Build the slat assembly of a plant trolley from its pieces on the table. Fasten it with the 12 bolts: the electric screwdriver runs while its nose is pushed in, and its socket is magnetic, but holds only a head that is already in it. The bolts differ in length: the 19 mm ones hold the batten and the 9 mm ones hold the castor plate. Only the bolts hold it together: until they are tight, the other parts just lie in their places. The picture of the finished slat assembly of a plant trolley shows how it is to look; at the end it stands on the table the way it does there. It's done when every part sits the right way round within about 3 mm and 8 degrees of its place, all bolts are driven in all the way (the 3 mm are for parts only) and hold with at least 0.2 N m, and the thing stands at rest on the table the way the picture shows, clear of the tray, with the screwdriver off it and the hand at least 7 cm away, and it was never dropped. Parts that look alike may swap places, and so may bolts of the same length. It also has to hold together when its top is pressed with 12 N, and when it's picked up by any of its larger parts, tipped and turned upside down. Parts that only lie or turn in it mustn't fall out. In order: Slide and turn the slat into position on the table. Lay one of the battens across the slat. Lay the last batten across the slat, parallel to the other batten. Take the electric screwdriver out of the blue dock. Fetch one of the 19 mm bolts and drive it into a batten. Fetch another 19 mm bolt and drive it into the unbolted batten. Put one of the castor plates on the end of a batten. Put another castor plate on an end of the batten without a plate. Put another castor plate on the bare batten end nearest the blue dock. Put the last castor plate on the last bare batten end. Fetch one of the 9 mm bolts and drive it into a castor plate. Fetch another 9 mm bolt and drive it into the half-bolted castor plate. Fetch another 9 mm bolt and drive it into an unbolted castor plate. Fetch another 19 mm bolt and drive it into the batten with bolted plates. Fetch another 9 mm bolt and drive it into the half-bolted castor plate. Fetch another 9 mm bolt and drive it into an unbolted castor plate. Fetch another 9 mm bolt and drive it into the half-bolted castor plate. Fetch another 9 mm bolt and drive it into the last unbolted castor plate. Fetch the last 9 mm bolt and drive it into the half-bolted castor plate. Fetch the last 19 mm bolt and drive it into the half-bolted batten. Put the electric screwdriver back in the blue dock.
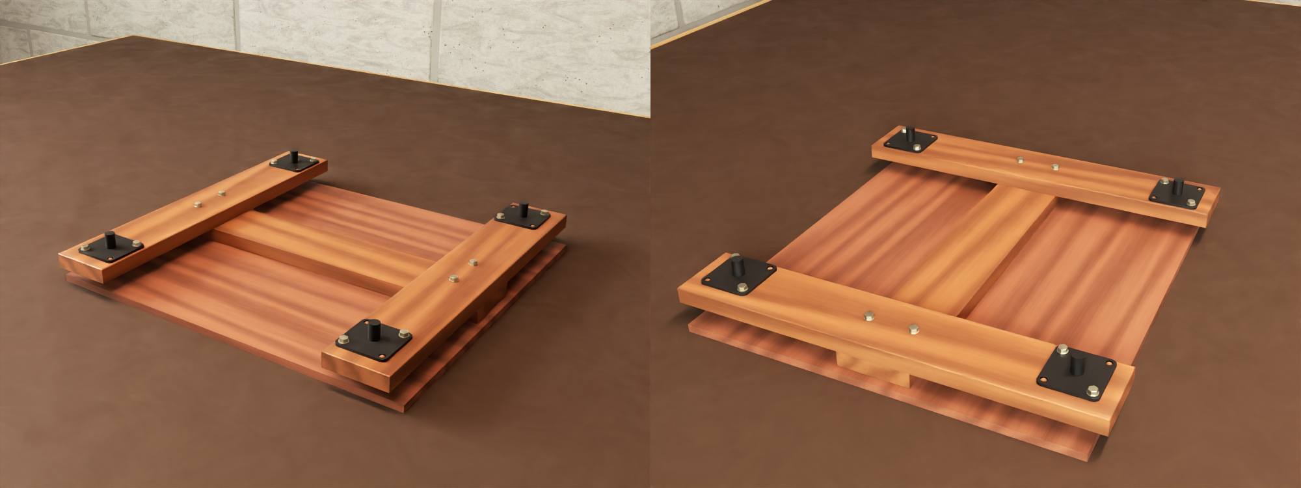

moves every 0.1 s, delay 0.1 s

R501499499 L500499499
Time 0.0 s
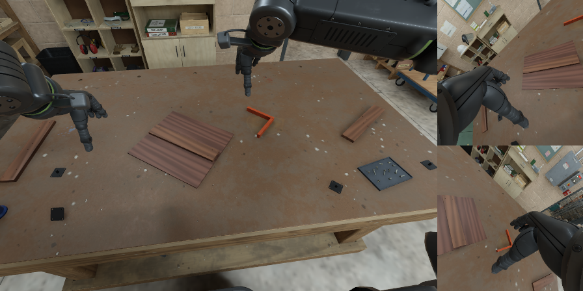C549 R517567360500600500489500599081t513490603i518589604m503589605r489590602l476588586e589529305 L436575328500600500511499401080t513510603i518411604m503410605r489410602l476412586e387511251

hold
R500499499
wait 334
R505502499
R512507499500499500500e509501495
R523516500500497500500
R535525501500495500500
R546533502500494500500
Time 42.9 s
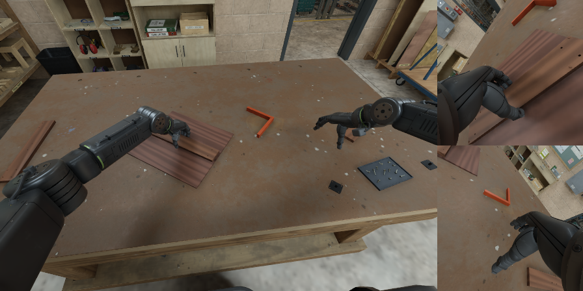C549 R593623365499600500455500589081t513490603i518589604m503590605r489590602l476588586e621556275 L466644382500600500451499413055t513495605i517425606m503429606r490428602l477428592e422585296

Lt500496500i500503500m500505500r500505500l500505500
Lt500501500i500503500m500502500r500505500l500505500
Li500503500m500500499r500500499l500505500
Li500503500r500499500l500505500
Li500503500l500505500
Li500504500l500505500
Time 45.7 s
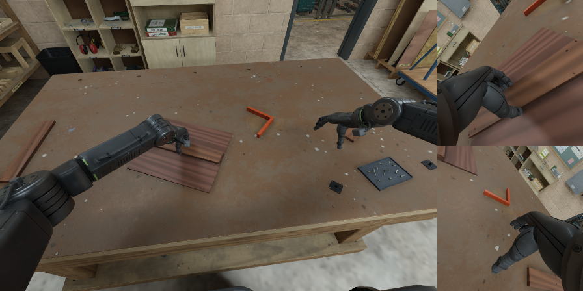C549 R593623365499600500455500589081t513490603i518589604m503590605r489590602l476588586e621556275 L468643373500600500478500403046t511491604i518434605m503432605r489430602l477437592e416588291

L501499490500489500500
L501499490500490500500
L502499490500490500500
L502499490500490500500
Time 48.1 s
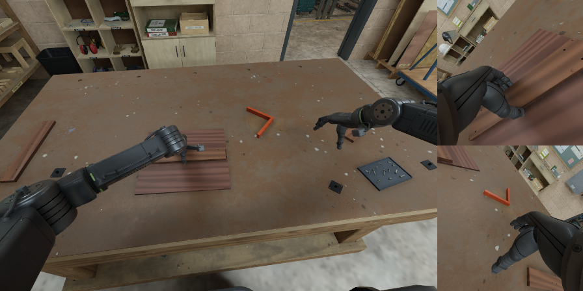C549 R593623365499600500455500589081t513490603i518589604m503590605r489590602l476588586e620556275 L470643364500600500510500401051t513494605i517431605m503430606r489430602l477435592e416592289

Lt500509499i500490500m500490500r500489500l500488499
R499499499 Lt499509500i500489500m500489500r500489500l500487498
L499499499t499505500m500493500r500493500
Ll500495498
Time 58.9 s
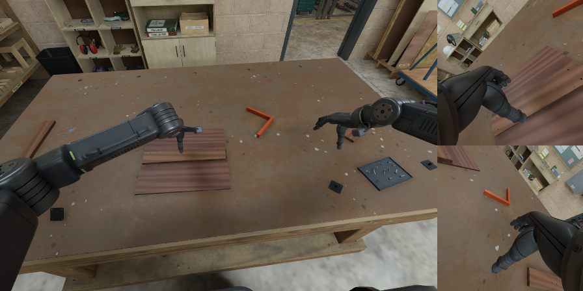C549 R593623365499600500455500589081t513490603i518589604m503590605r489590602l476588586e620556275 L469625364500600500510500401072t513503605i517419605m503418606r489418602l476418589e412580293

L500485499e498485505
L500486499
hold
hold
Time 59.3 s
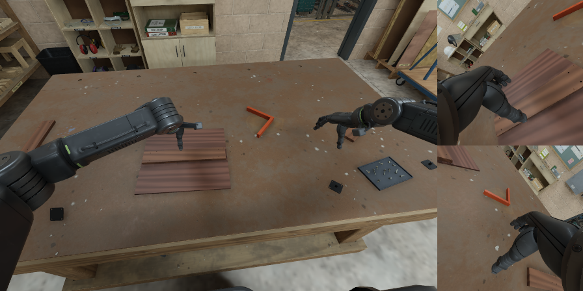C549 R593623365499600500455500589081t513490603i518589604m503590605r489590602l476588586e621556275 L470621364500600500510500401072t513503605i517419605m503418606r489418602l476418589e411576294

hold
hold
hold
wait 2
B500504500
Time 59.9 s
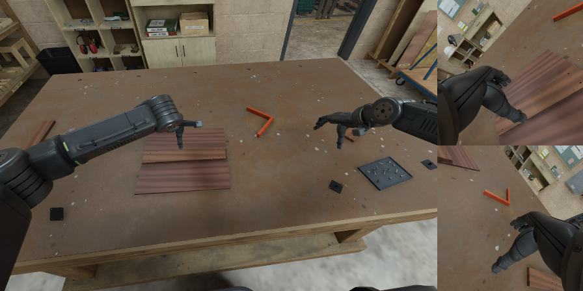C549 R593623365499600500455500589081t513490603i518589604m503590605r489590602l476588586e621556275 L470620364500600500510500401072t513503605i517419605m503418606r489418602l476418589e411575294

B501512500
B501521500
B501530500
B502538500
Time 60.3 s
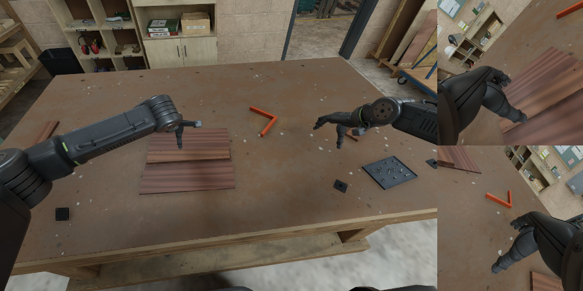C549 R592623365499600500455500589081t513490603i518589604m503590605r489590602l476588586e621556275 L469620364500600500510500401072t513503605i517419605m503418606r489418602l476418589e411575294

L498499499 B502545500
B502552500
B503558500
B504563500
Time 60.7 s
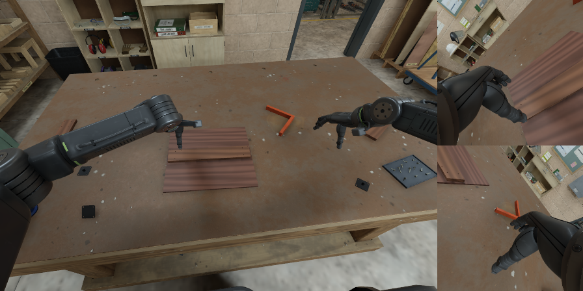C549 R592623365499600500455500589081t513490603i518589604m503590605r489590602l476588586e623556275 L469620364500600500510500401072t513503605i517419605m503418606r489418602l476418589e413575294

B503566500
B503569500
B503571500
B504572500
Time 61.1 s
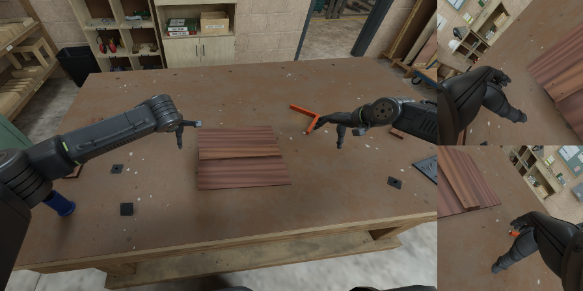C549 R593623365499600500455500589081t513490603i518589604m503590605r489590602l476588586e624556275 L470620364500600500510500401072t513503605i517419605m503418606r489418602l476418589e414575295

B503572500
B503570500
B503567500
B503564500
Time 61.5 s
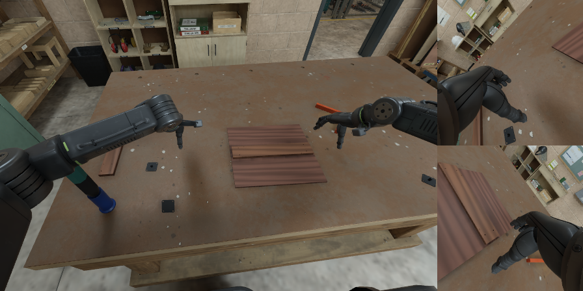C549 R593622365500600500455500589081t513490603i518589604m503590605r489590602l476588586e625556275 L470620364500600500510500401072t513503605i517419605m503418606r489418602l476418589e415575295

B503559500
B503553500
B502546500
B502539500
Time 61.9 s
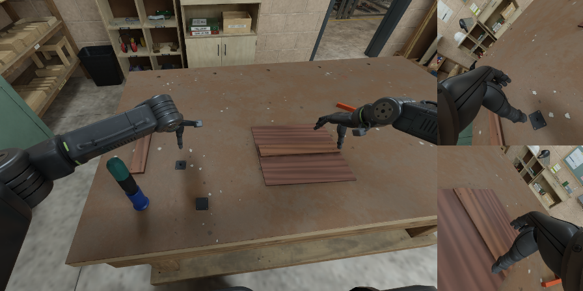C549 R593622365500600500455500589081t513490603i518589604m503590605r489590602l476588586e624556275 L470620364500600500510500401072t513503605i517419605m503418606r489418602l476418589e414575295

B502531500
B501523500
B500514500
hold
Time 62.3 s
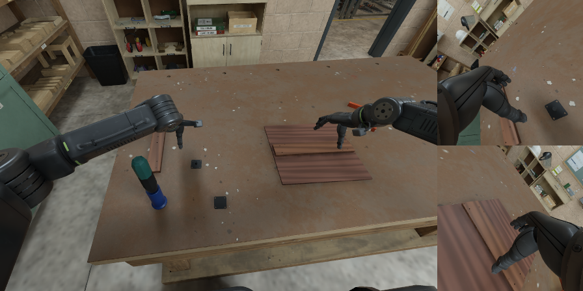C549 R593622365500600500455500589081t513490603i518589604m503590605r489590602l476588586e622556275 L470620364500600500510500401072t513503605i517419605m503418606r489418602l476418589e413575295

hold
hold
hold
hold
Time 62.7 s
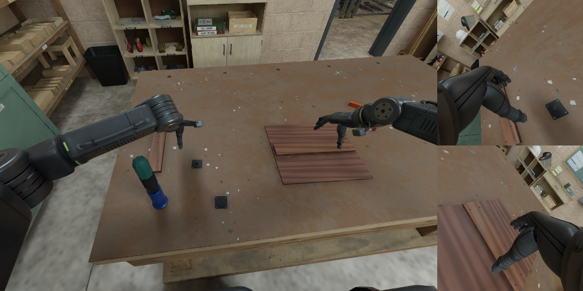C549 R593623365499600500455500589081t513490603i518589604m503590605r489590602l476588586e620556275 L470620364500600500510500401072t513503605i517419605m503418606r489418602l476418589e410575294

hold
hold
hold
hold
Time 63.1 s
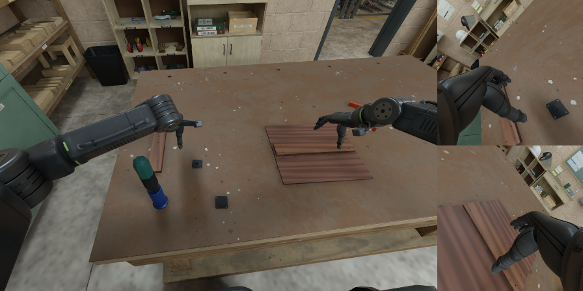C549 R593623365499600500455500589081t513490603i518589604m503590605r489590602l476588586e621556275 L470620364500600500510500401072t513503605i517419605m503418606r489418602l476418589e411575295

hold
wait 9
L499498499
L499491499e499491502
L498482498500502500500e496481503
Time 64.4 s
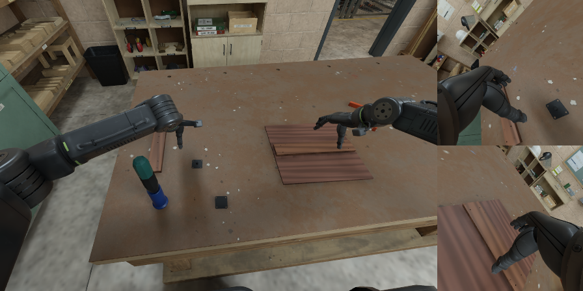C549 R593623365499600500455500589081t513490603i518589604m503590605r489590602l476588586e621556275 L470619364500600500510500401072t513503605i517419605m503418606r489418602l476418589e411575294

L495482497500508500500e489476500
L491488496500514500500
L487495495500520500500
L486499494500523500500
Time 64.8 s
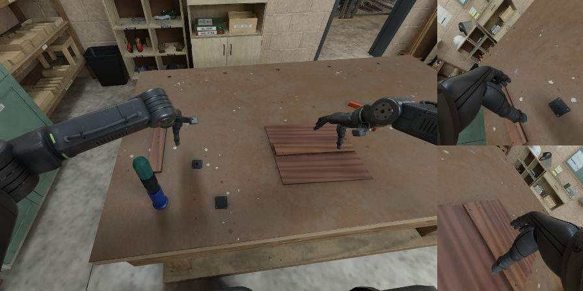C549 R593623365499600500455500589081t513490603i518589604m503590605r489590602l476588586e620556275 L468615364500600500501500400072t513503605i517419605m503418606r489418602l476418589e408570294

L485500493500525499500
L485501493500525499500
L484502493500525499500
L484503493500525500500e483495488
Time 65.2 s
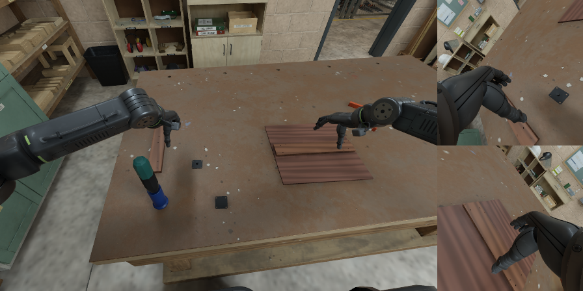C549 R593623365499600500455500589081t513490603i518589604m503590605r489590602l476588586e621556275 L464615362500600500475500403072t513503605i517419605m503418606r489418602l476418589e401568290

L485504493500525500500
L486504493500526500500
L486504493500526499500
L485504494500526499500
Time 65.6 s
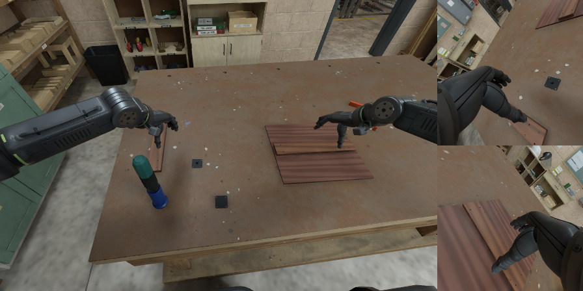C549 R593622365499600500455500589081t513490603i518589604m503590605r489590602l476588586e621555275 L460616360500600500449500414072t513503605i517419605m503418606r489418602l476418589e396566286

L484504494500525500500
L484504494500525500500
L484505494500525500500
L485506493500526500500
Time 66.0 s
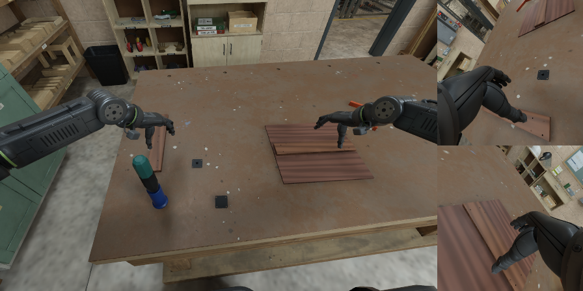C549 R593622365499600500455500589081t513490603i518589604m503590605r489590602l476588586e621555275 L456617359500600500428499431072t513503605i517419605m503418606r489418602l476418589e393567284

L485507494500526500500
L485508493500526500500e504506501
L485509494500526499500
L486509494500526499500
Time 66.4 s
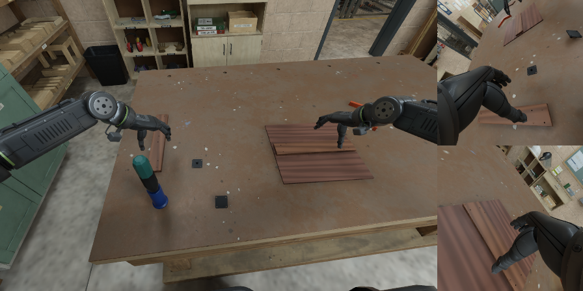C549 R593622365499600500455500589081t513490603i518589604m503590605r489590602l476588586e621556275 L451620357500600500411499454072t513503605i517419605m503418606r489418602l476418589e393570283

L486509494501526499500
L486510493500525500500e508503508
L487517494500522500500
L489525495500518500500
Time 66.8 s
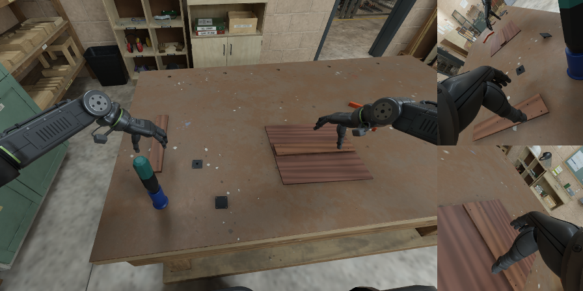C549 R593622365499600500455500589081t513490603i518589604m503590605r489590602l476588586e621555275 L447624355500600500402500480072t513503605i517419605m503418606r489418602l476418589e395572284

L493528496500512500500
L496526497
L498518498
L499510498
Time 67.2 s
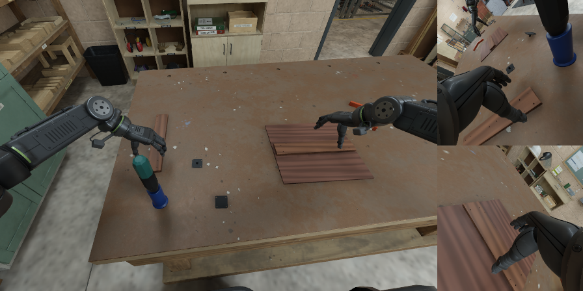C549 R593622365499600500455500589081t513490603i518589604m503590605r489590602l476588586e621555275 L445631354501600499400501493072t513503605i517419605m503418606r489418602l476418589e398574286

hold
hold
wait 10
L500501499
L500506499
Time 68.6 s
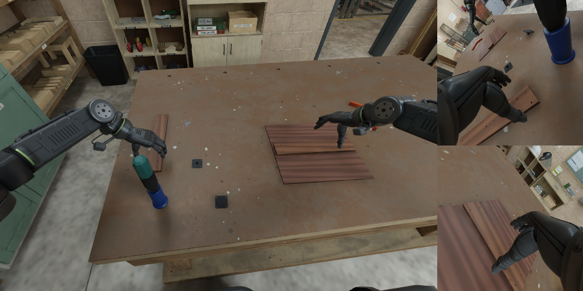C549 R593622365499600500455500589081t513490603i518589604m503590605r489590602l476588586e621555275 L445633354500600500400500493072t513503605i517419605m503418606r489418602l476418589e399576286

L501512499501500500500
L501516499
L501517499
L500517499e507505502
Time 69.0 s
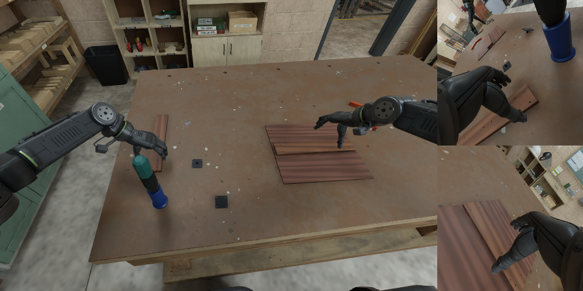C549 R593622365499600500455500589081t513490603i518589604m503590605r489590602l476588586e621555275 L445636354500600500400500493072t513503605i517419605m503418606r489418602l476418589e399577286

L500517499
L500516499
L500514500
hold
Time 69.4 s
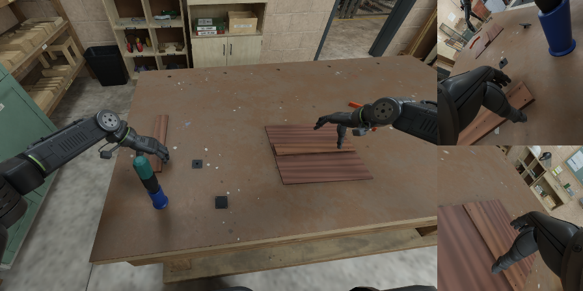C549 R593623365499600500455500589081t513490603i518589604m503590605r489590602l476588586e621556275 L445642354500600500400500493072t513503605i517419605m503418606r489418602l476418589e401580286

L499504499
hold
hold
hold
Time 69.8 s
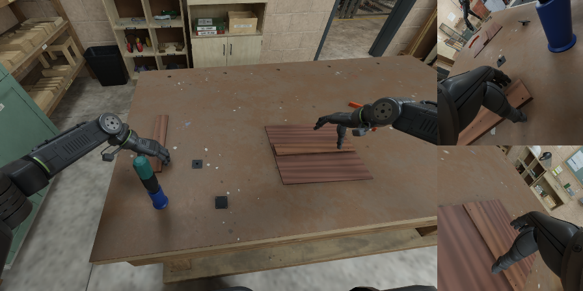C549 R593623365499600500455500589081t513490603i518589604m503590605r489590602l476588586e621556275 L445645354500600500400500493072t513503605i517419605m503418606r489418602l476418589e402581286

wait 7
Lt500496500i500504500m500504500r500504500l500504502
Li500505500r500505500
Lt500496500l500504502
Lt500496500i501505500m500504500r500505500l500504502
Lt499496500i501505500m500504500r500505500l500505501
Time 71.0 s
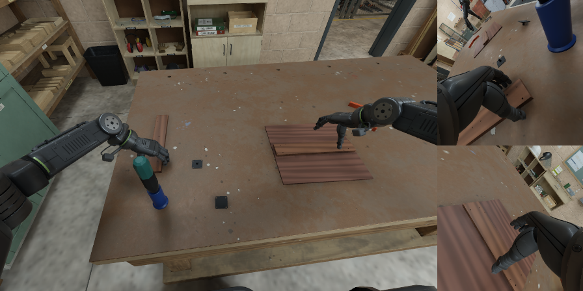C549 R593623365499600500455500589081t513490603i518589604m503590605r489590602l476588586e621556275 L445645354500600500400500493063t513499605i517423605m503422606r489422602l476422591e402581286

Lt499496500i500505500m500504500r500505500
Lt500496500i500505500m500505500r500505500l500505500
Li500505500m500505500r500505500l500505500
Lt500497500i500505500m500505500r500505500l500505500
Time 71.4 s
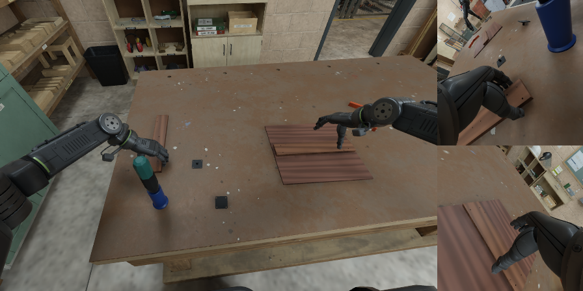C549 R593623365499600500455500589081t513490603i518589604m503590605r489590602l476588586e621556275 L445645354500600500400500493053t513494605i518429605m503427606r489428602l477429592e402581286

Lt500496500i500505500m500505500r500505500l500505500
Li500505500m500506500r500505500l500505500
Lt500496500i500505500m500506500r500505500l500505500
Lt500501500i500505500m500506500r500505500l500505500
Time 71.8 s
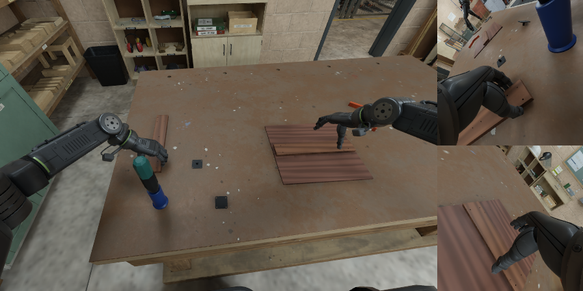C549 R593623365499600500455500589081t513490603i518589604m503590605r489590602l476588586e621556275 L445645354500600500400500493044t513491605i518434605m503433606r489434602l477435592e402581286

Li500505500m500503500r500505500l500505500
Lt500496500i500502500m500502499r500501500
Lt501482497i500507498m500504498r500502500
Lt502470494i499513497m500507498r501504499
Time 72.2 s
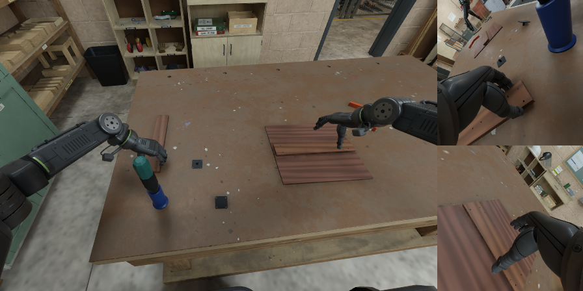C549 R593623365499600500455500589081t513490603i518589604m503590605r489590602l476588586e621556275 L445645354500600501400500493041t512491605i518438606m503437605r489438602l476440592e402581286

Lt503467492i499516496m501509498r501505499
Lt503468491i499518495m501511497
Lt503468491m501512497l500502500
L499500497
L496499491
L492499483
L488500475t502468491r500505499
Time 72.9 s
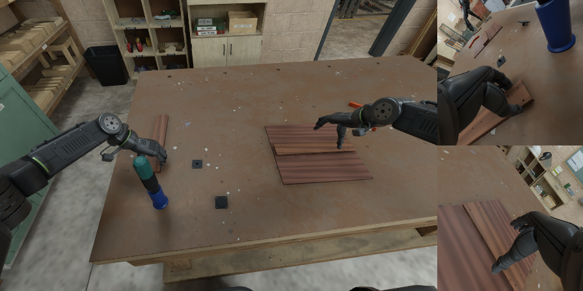C549 R593623365499600500455500589081t513490603i518589604m503590605r489590602l476588586e621556275 L445645354500600501400500493038t513488605i517439605m504437606r490438602l476442592e402581286

L485500470
L483500468r500505499
L482500467
L482500467
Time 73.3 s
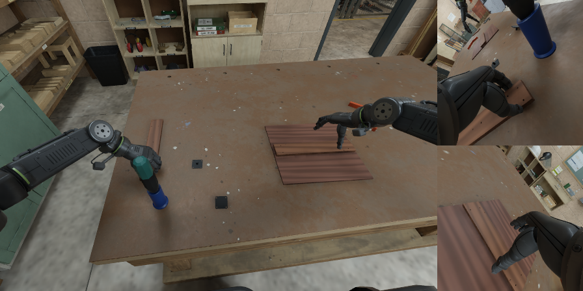C549 R593623365499600500455500589081t513490603i518589604m503590605r489590602l476588586e621556275 L441645346500600501400500493038t513488605i517439605m504437606r490438602l476442592e394580279

L482500467e478493475
L483500467499500500500
L483500467t501468491
L483500466
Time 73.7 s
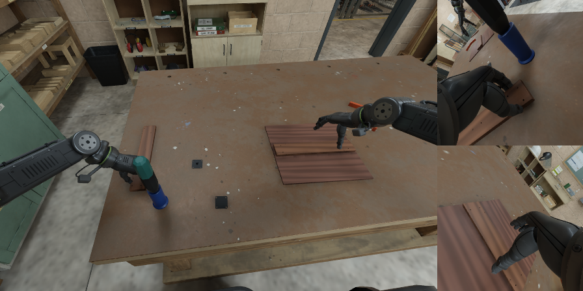C549 R593623365499600500455500589081t513490603i518589604m503590605r489590602l476588586e621556275 L435645336500600501400500493038t513489605i517439605m504437606r489438602l476442592e386578270

L484500467
L486500471
L488500477
L492500485
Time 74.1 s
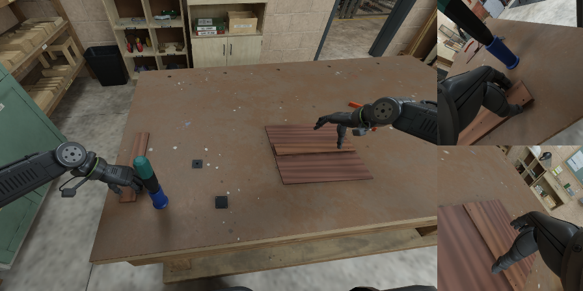C549 R593622365499600500455500589081t513490603i518589604m503590605r489590602l476588586e621556275 L430644326500600501400500493038t513489605i517439605m504437606r489438602l476442592e381576262

hold
hold
hold
hold
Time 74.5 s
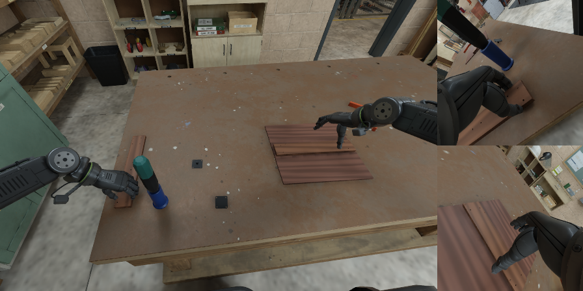C549 R593623365499600500455500589081t513490603i518589604m503590605r489590602l476588586e621556275 L428644323500600500400500493038t513488605i517439605m504437606r489438602l476442592e379575259

hold
Lt501468491
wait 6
Li501518496
hold
hold
hold
Li499517495
hold
hold
Lt500471493i499516496m500510497
Lt500486498i500507499m500505499r500502500
Lt500501500i500499500m500499500r500499500
Ll500499500
Lt500501500i500498500m500498500r500498500l500498500
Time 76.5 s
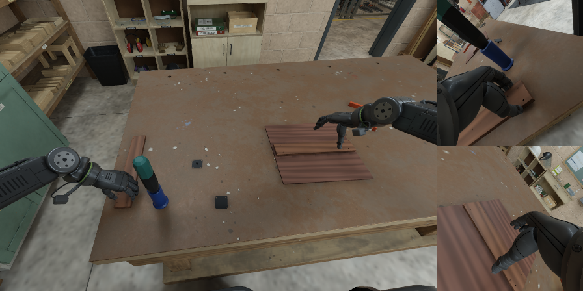C549 R593622365499600500455500589081t513490603i518589604m503590605r489590602l476588586e621556275 L428644323500600500400500493040t513490605i519437606m504437606r489438602l476442592e379575259

Lt500502500i500498500m500498500r500497500l500496500
Lt500503500i500497500m500496500r500496500l500495500
Lt500507500i500491500m500491500r500490500l500485500
Lt500504500m500493500r500492500l501489500
Lt500501500i499494500
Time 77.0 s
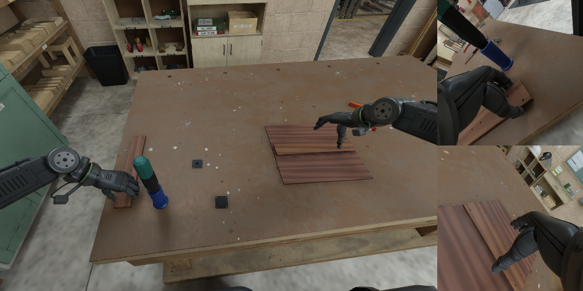C549 R593622365499600500455500589081t513490603i518589604m503590605r489590602l476588586e621556275 L428645323500600500400500493048t513494605i519433606m504432606r489432602l476435592e379575259

L500499499t500500499i499497500m500497500r500497500l501496499
L500493499t500506500i499493500m500492500r500492500l500493498
L500486499t500508500i500491500m500491500r500491500l500492498
L500478507m500493499
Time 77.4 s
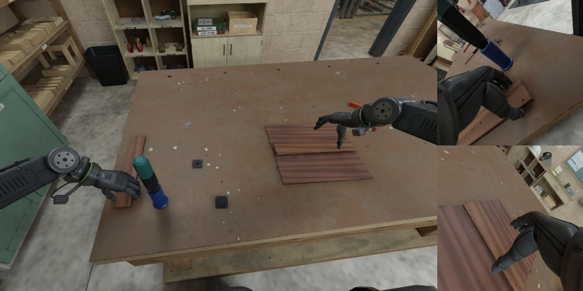C549 R593622365499600500455500589081t513490603i518589604m503590605r489590602l476588586e621556275 L428644323500600500400500493058t513496604i518425606m504425606r489425602l477425591e379575259

L499473517l500497499
L499476532l500498499
L498482546e518500537
L498489556
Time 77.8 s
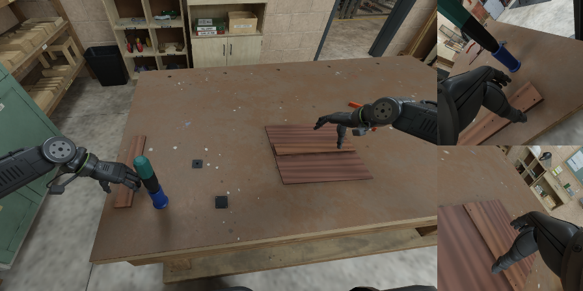C549 R593622365499600500455500589081t513490603i518589604m503590605r489590602l476588586e621556276 L428637327500600500400500493072t513503605i518418606m503418605r489418602l477419589e379574261

L496492561
L496494559
L496495554
L496496544
